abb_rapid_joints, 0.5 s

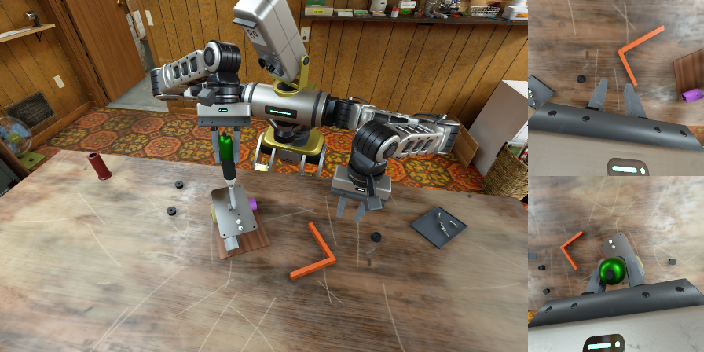R joints 117 17 -76 81 -86 98 -133, 484 -18 283, 40 14 -91, 34 -94 0, 31. L joints 112 51 -90 89 -76 107 40, 460 279 171, 0 0 -100, 0 -100 0, 30. Torso joints 219. Base. Camera 871 215 635, -69 -25 -68, -34 94 -1
T_ROB_R: MoveAbsJ [116.7,17.0,-75.8,81.5,-85.7,97.8,-132.6], vmax, fine, tool0;
T_ROB_R: g_MoveTo 31.3;
T_ROB_L: MoveAbsJ [112.3,51.1,-90.1,89.2,-75.9,107.2,39.9], vmax, fine, tool0;
T_ROB_L: g_MoveTo 30.5;
Set_torso [219.3];
Set_base [0.0,0.0,0.0];

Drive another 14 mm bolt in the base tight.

T_ROB_R: MoveAbsJ [116.0,17.6,-76.1,83.0,-86.0,97.2,-131.9], vmax, fine, tool0;
T_ROB_R: g_MoveTo 0.3;
Set_base [-0.2,0.0,0.0];
